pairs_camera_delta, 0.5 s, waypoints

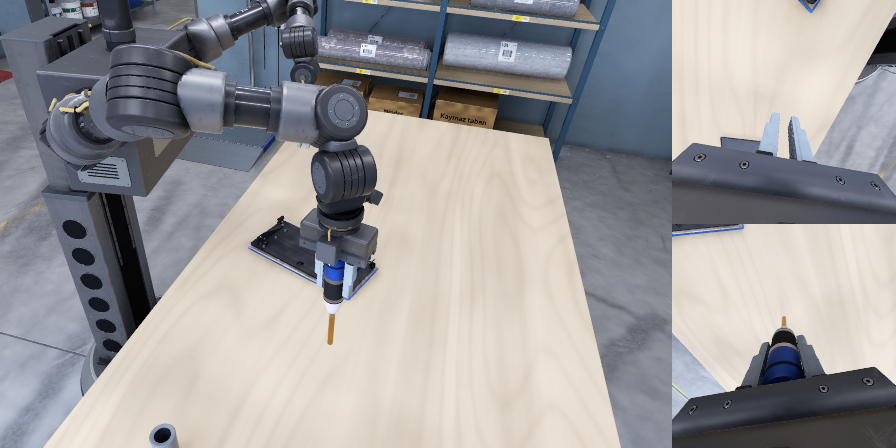R -2 97 789, -6 81 59, 90 30 -31, 35. L -94 -236 1408, -6 81 58, -98 -15 11, 14. Base. Camera 1575, 6 -81 -59

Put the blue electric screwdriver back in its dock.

R: position x=-26 y=+12 z=-22 rotation rx=-0.3 ry=+1.9 rz=+1.8 grip=-10 | L: position x=+9 y=+13 z=-18 rotation rx=-0.3 ry=+2.3 rz=+1.4 | base forward=+0 left=+0 turn_left=-16.2
